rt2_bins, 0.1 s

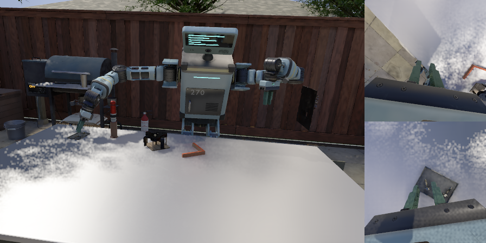R 408 -757 53, 19 -37 -91, -88 -47 0, 31. L 423 323 271, 0 0 -100, 52 -86 0, 22. Base. Camera 1757 -139 522, -96 0 -28, -2 100 5

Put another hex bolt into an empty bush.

0 128 128 126 128 128 128 190 128 128 128 128 128 128 205 128 128 128
